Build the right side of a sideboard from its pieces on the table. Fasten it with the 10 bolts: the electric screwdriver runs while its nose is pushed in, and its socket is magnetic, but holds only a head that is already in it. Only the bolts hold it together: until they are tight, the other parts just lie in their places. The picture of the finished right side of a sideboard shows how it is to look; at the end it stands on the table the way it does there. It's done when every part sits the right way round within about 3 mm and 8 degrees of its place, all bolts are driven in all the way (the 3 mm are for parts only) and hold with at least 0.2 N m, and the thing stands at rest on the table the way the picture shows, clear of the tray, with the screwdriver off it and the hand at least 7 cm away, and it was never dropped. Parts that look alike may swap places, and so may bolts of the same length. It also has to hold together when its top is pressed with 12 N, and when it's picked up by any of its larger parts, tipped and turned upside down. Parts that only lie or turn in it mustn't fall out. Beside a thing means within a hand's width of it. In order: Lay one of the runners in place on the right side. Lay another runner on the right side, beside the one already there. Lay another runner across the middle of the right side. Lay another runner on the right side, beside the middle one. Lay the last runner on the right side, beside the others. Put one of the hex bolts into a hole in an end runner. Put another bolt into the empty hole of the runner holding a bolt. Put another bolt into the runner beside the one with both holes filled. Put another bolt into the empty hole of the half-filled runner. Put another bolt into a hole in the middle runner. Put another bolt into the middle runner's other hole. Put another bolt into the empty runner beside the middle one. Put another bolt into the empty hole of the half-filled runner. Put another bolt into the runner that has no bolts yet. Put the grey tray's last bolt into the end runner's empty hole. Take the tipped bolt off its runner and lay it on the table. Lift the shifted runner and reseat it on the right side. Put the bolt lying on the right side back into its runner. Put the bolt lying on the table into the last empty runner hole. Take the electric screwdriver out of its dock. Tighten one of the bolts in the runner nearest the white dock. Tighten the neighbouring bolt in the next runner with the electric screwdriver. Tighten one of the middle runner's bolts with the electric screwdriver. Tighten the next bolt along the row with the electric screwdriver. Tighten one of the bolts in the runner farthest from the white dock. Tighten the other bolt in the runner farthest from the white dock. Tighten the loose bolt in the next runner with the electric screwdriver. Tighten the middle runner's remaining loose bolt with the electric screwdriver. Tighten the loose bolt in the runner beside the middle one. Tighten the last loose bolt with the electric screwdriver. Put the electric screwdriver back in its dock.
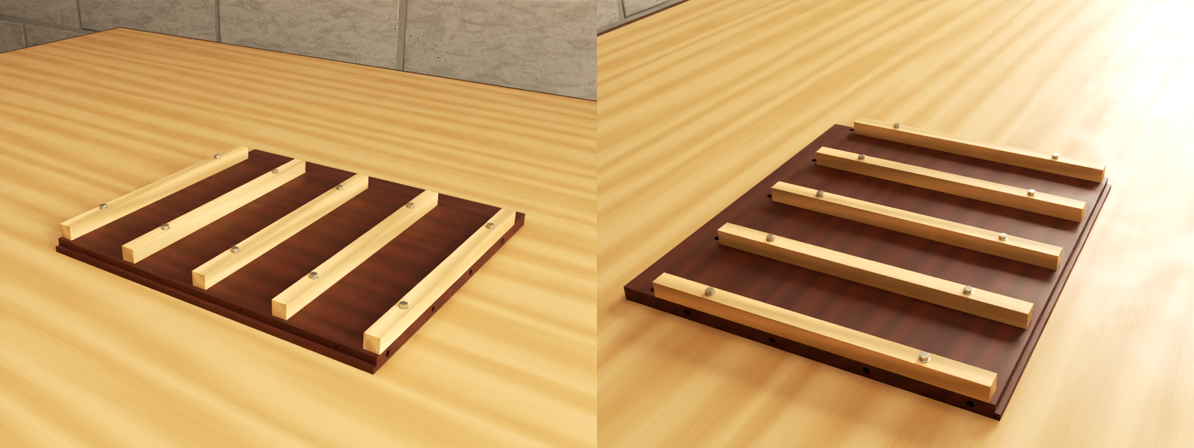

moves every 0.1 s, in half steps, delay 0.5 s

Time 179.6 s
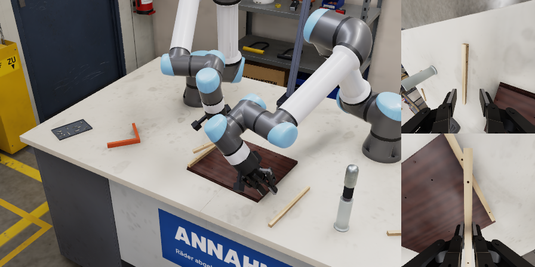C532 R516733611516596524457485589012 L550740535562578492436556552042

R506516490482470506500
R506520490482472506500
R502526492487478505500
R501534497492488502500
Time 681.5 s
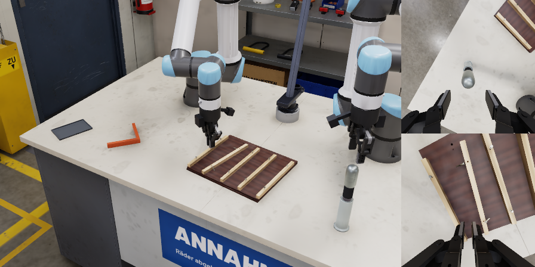C532 R505734601501600503554502416013 L605687516500600500497500600062

R502504487499464498500
R502504487500462500500
R503504486502462499500
R503504486502464499500
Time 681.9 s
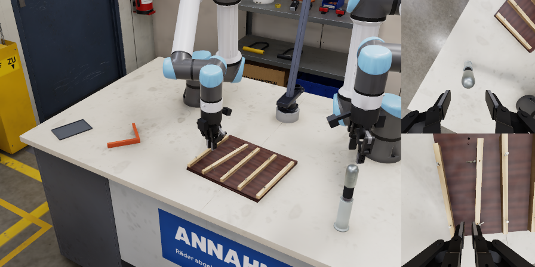C532 R506734598500600504576503435013 L605687516500600500497500600062

R503506486500464500500
R505506485500462500500
R505504485500462500500
R505506488500462500500
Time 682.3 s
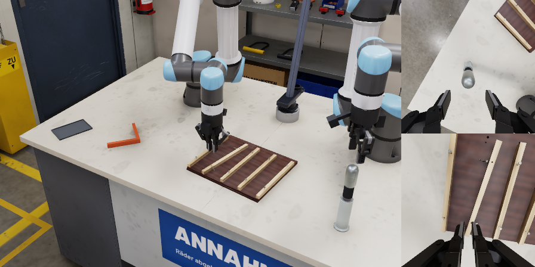C532 R506735595500600504591502459013 L605687516500600500497500600062

R505506488502464499500
R503506486502464499500
R502506485499462498500
R502506487499462498500
